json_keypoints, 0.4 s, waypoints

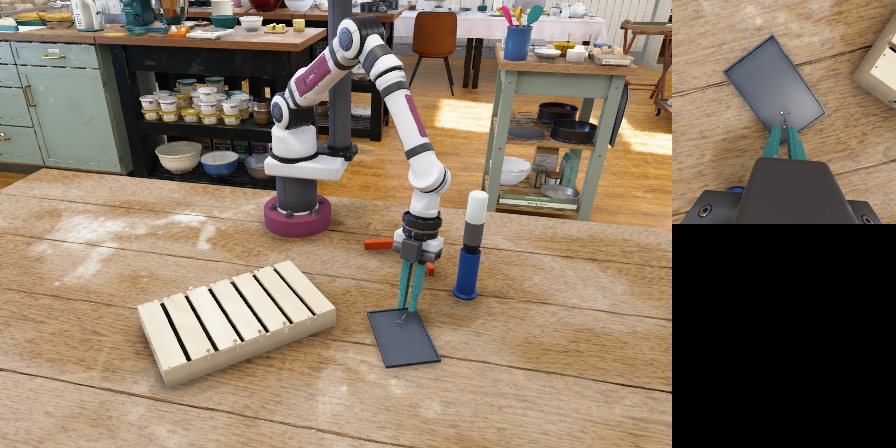R 323 313 792, 18 -7 -98, -32 -95 1, 10. Camera 1113 360 1376, -86 -20 -47, -23 97 0
{"arm": {"points": [301.0, 321.3, 909.6, 327.6, 327.0, 791.8, 317.9, 298.5, 792.1]}}

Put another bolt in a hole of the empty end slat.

{"arm": {"points": [301.1, 320.8, 893.8, 327.4, 327.3, 776.0, 317.5, 298.8, 776.1]}}
